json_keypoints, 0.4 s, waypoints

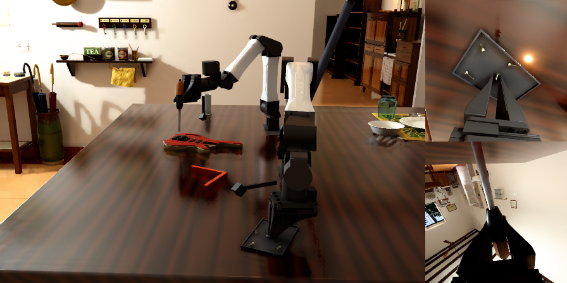R 460 -49 936, 69 72 -5, -72 69 -2, 27. L 157 702 776, 3 2 -100, 9 -100 -2, 14. Camera 263 1599 1262, 4 -96 -28, -100 -4 1
{"right": {"points": [376.8, -135.2, 942.6, 477.1, -65.4, 937.0, 443.0, -32.6, 935.9]}, "left": {"points": [153.3, 698.6, 895.9, 158.4, 684.6, 775.6, 155.2, 718.4, 776.3]}}

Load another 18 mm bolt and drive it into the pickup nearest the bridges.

{"right": {"points": [376.8, -135.1, 942.4, 473.3, -61.6, 936.6, 446.7, -36.0, 935.7]}, "left": {"points": [153.2, 697.5, 897.8, 158.2, 683.5, 777.5, 155.0, 717.4, 778.2]}}
